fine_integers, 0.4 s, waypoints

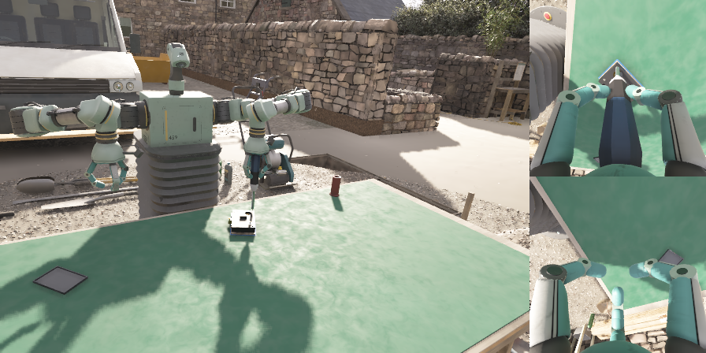R 428 -335 201, 0 0 -100, 61 -79 0, 36, tips 0 -26 133, 22 13 133, -22 13 133. L 441 169 187, 1 0 -100, 66 76 1, 26, tips 0 21 144, 17 -10 144, -18 -11 144. Base. Camera 1522 -455 650, -80 49 -35, 50 86 7
42795,-33459,20128,-29730,-10120,-18,3594,0,-2609,13261,2236,1324,13277,-2220,1321,13262,44093,16903,18659,10939,29303,32,2580,0,2141,14415,1748,-1011,14371,-1793,-1113,14380,0,0,0

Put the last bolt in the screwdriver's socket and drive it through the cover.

42781,-33481,20126,-29724,-10115,-14,3596,0,-2601,13261,2249,1327,13270,-2227,1334,13255,44047,16914,18431,10939,29300,39,1115,-200,-52,13217,-1348,1,12272,1698,899,11383,-3,12,0
